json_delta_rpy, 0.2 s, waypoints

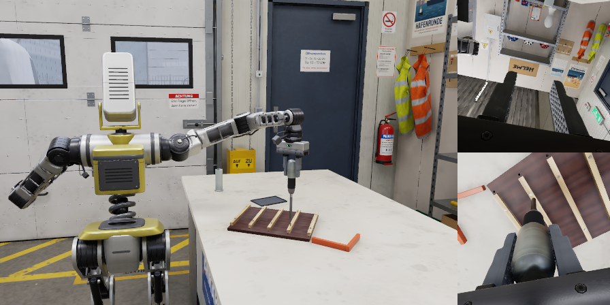R -164 -623 987, 0 -1 -100, 77 64 0, 36. L 399 72 971, 0 -100 1, 100 0 0, 40. Base. Camera -1422 -129 1301, 97 -19 -17, -20 -98 0

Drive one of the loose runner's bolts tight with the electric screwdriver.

{"right": {"position": {"x": -6.3, "y": 1.4, "z": -5.0}, "grip": 0.23}, "left": {"position": {"x": 0.0, "y": 0.1, "z": 0.0}, "rotation": {"roll": 0.1, "pitch": 0.1, "yaw": 0.0}}}
